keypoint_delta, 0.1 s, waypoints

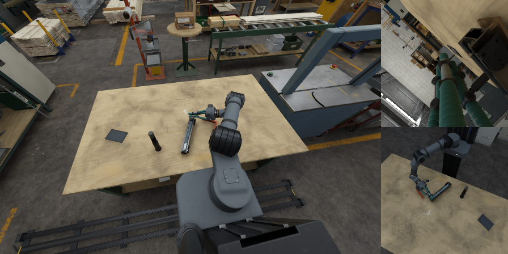R -2 786 652, -94 29 19, 28 96 -6, 9. Base. Camera 886, 0 83 56, 100 0 0

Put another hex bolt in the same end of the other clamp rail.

R500502499502506501500497501 B500500500
